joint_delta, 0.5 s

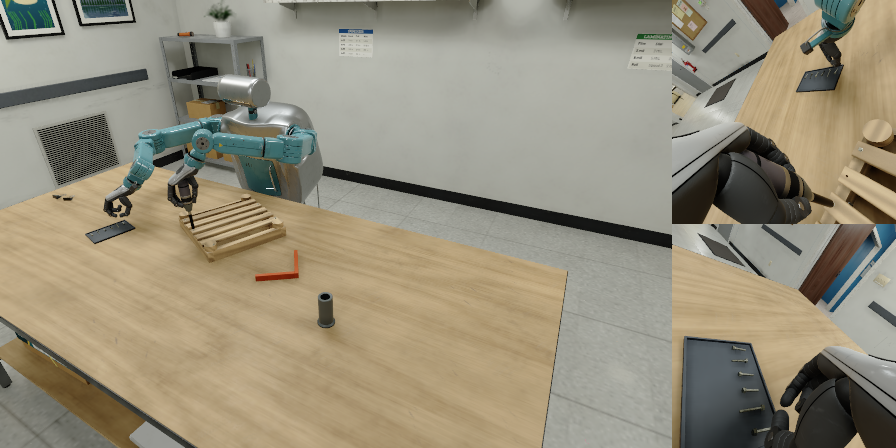R joints 107 31 -92 80 48 -94 113, 714 -255 26, 17 2 -99, 49 -87 6, 0, tips 18 36 106, 18 58 108, 6 44 74. L joints 123 29 -87 75 95 -70 4, 673 115 164, -4 8 -100, -73 68 9, 25, tips 20 -27 123, 23 -68 124, 6 -67 124. Torso joints 105. Base. Camera 1487 1180 761, -75 -45 -49, -50 87 -2

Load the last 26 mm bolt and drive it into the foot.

R490495492486476557456501t500500500i500500500m500500499 L501500500500500499500485t500467486i498516496m500515493
